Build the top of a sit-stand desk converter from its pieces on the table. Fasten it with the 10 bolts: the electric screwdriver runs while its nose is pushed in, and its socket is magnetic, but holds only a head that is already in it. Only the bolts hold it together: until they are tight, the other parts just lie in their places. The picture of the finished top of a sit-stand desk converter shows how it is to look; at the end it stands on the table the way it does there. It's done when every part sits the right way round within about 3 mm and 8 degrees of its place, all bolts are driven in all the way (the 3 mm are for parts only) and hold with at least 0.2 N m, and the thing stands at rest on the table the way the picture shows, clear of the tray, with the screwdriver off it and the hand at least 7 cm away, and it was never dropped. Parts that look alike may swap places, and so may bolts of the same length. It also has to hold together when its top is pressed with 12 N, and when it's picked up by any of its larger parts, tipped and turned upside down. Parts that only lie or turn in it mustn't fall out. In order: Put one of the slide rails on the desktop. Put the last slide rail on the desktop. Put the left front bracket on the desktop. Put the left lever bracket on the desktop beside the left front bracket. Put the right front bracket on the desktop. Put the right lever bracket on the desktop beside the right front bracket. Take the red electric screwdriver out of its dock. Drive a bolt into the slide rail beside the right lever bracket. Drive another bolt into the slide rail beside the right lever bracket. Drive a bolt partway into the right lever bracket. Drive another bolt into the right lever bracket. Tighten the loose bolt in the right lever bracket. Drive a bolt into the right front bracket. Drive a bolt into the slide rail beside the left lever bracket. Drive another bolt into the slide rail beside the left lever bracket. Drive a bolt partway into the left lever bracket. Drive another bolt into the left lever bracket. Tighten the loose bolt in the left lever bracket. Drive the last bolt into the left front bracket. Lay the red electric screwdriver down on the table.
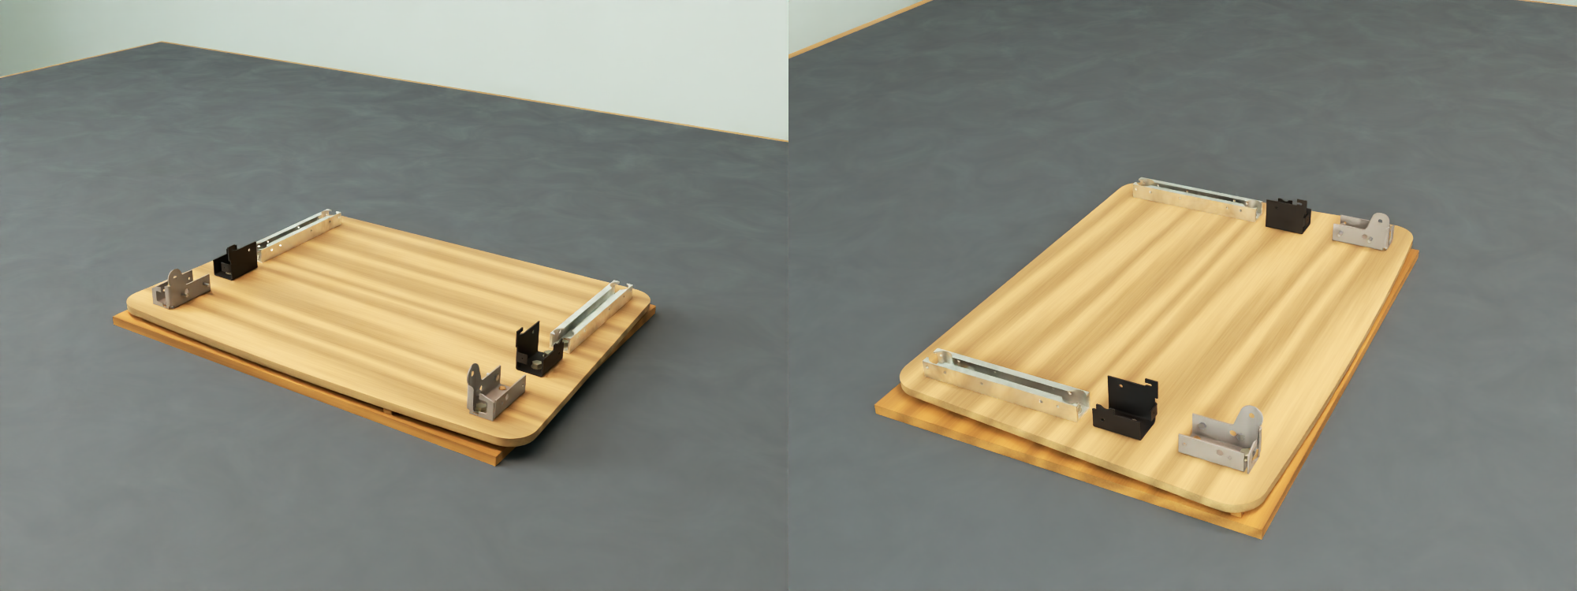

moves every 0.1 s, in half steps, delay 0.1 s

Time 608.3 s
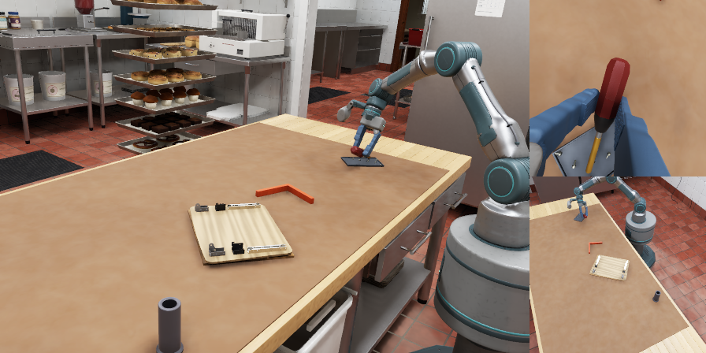C521 R592637679468589467417490555030e649538622

R513502498498486503500
R506502501
hold
hold
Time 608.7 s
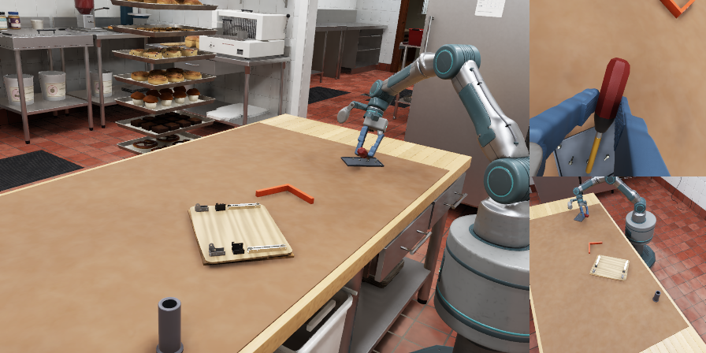C521 R595638678470587461411489544030e649540624

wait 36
R501496498
R505500503
R507502508500498500500
R509502509
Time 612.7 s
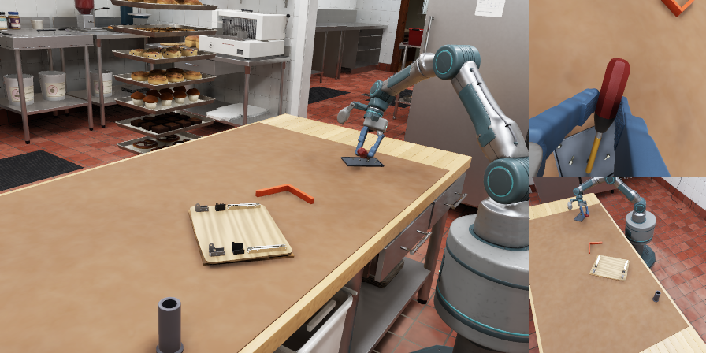C521 R596639679470587461411489544030e649541624

R505500507
R503498502
hold
hold
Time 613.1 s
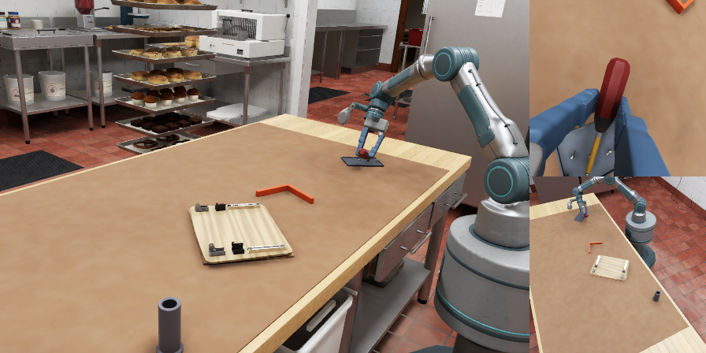C521 R597640681470587461411489544030e649542626

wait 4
R502498497
hold
hold
R499498497
hold
hold
hold
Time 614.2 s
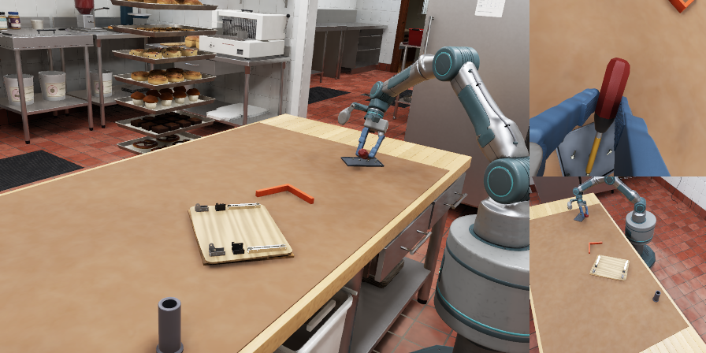C521 R597640681470588462411489544030e649542626

hold
R501498498
R501498503502500501500
R502498505503500499500
R503498504
R505498503503500499500
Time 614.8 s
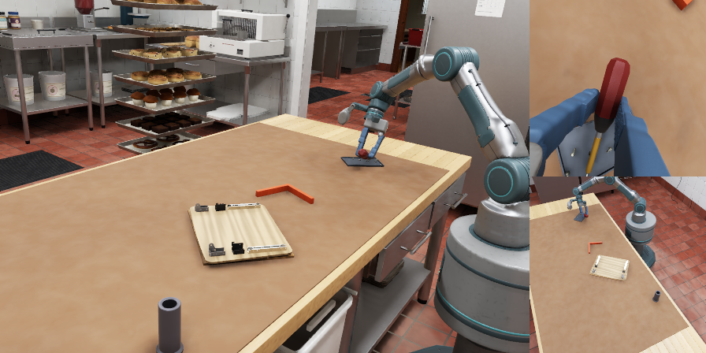C521 R597640682471588463411489543030e649542626

R506498501
R506498501
R503498502501500498500
R501498503
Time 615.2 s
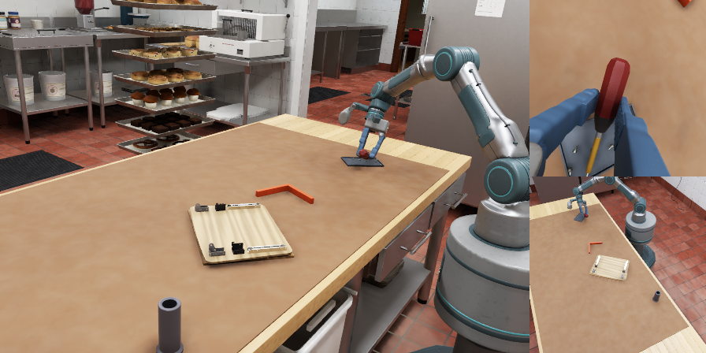C521 R598641683471589464411488543030e650542626

R501496503
R501498503502500501500
R502500501504500500500
R501500498505500498500
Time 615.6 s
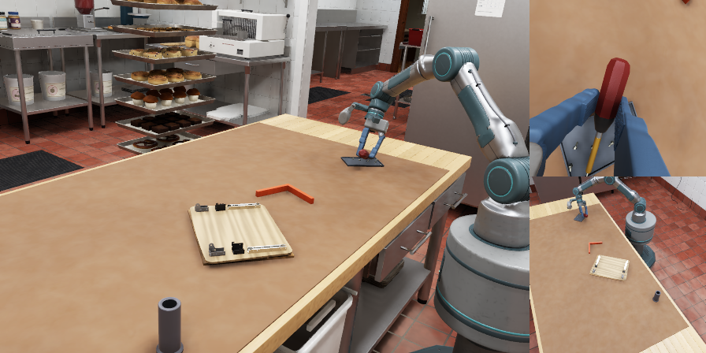C521 R598641684472589466411488543030e650542626

hold
hold
R501496498
hold
hold
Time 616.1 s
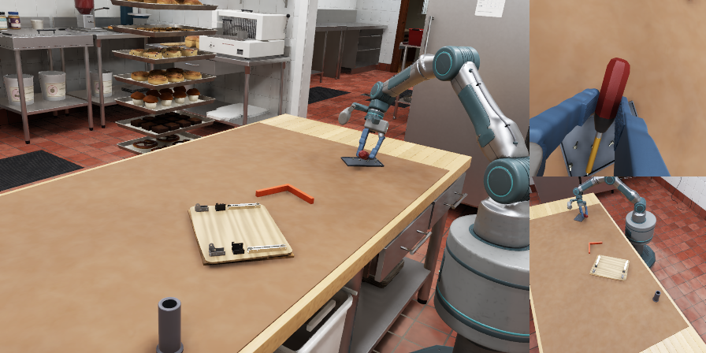C521 R598642684472590467410488543030e650542625

hold
hold
hold
R503496499
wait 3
